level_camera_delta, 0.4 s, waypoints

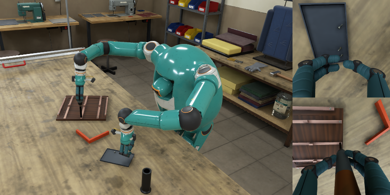R -351 740 1367, -6 100 -5, 12 -4 -99, 19, tips 0 -18 143, 12 16 145, -12 20 146. L -47 855 1036, 6 99 15, 39 -16 90, 7, tips 0 13 129, 12 -11 131, -12 -11 131. Base. Camera 890, 2 47 88, 100 -5 0

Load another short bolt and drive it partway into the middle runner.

R486503522482499488485t500527485i500478490m500476491 L499500500t500500500i500500500m500500500 B500500500
